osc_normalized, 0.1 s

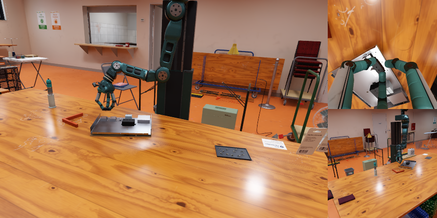R 197 -358 84, 0 0 -100, -70 71 0, 27, tips 0 -26 152, 13 8 148, -21 12 151. Base. Camera 1263 180 494, -93 -17 -34, -19 98 5

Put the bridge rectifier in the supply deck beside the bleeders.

[0.000, 0.000, -0.007, 0.000, 0.000, 0.000, 0.83, 0.000, 0.000, 0.000, 0.000, 0.000, 0.000, 0.000, 0.000, 0.000, 0.000, 0.000, 0.000]
